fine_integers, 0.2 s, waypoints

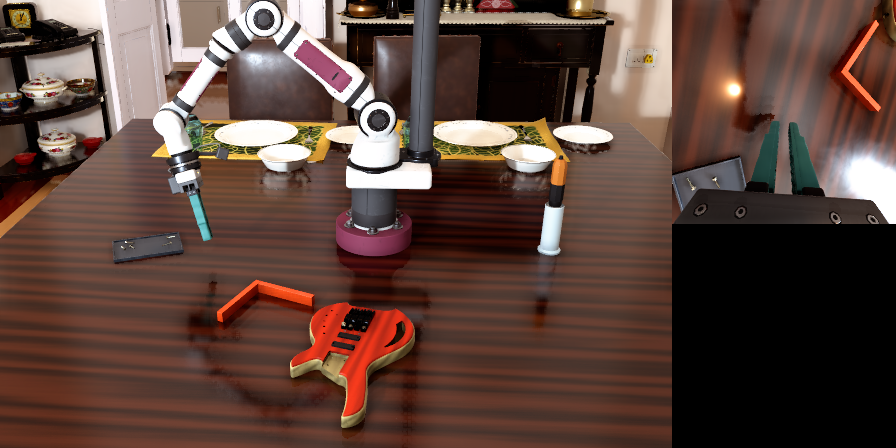R 126 -348 828, 24 27 -93, 95 13 28, 12. Camera 1430 4 1467, -90 -6 -42, -6 100 -1
12562,-34784,82760,19903,23523,5803,1197

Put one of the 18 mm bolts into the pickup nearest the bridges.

9949,-38253,82308,18699,24905,3708,1197
